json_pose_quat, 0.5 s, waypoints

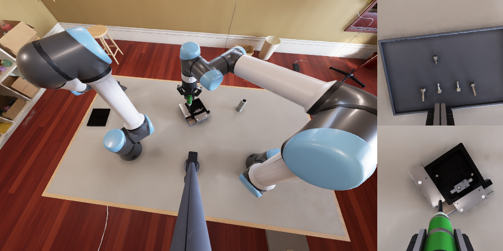R 356 58 253, 3 0 -100, 0 -100 0, 31. L 496 660 42, 0 0 -100, 87 -50 0, 0. Camera -100 7 842, 42 5 -91, 12 -99 0
{"right": {"position": [0.356, 0.058, 0.253], "rotation": [0.002, -1.000, 0.001, -0.014], "gripper": 0.031}, "left": {"position": [0.496, 0.660, 0.042], "rotation": [0.002, 0.866, 0.500, 0.002], "gripper": 0.000}}

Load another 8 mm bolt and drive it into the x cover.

{"right": {"position": [0.356, 0.058, 0.271], "rotation": [0.000, -1.000, 0.001, -0.012], "gripper": 0.000}, "left": {"position": [0.499, 0.666, 0.033]}}
